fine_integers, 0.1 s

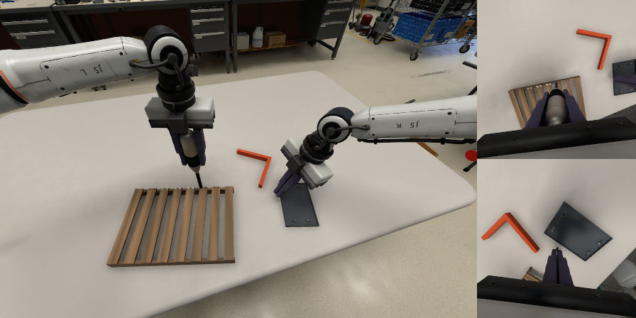R 464 -114 47, -1 30 -96, -87 -47 -13, 2. L 481 126 166, -2 0 -100, 0 -100 0, 36. Base. Head 1 48. Camera 148 2 540, 67 2 -74, 2 -100 0
46378,-11418,4740,-24826,14604,2374,177,48091,12623,16561,31404,-30,-335,3583,0,0,0,232,8384

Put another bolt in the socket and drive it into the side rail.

45131,-9805,4922,-26132,10721,2074,49,48090,12624,16161,31400,-36,-320,2600,-1,-8,-2,234,8384
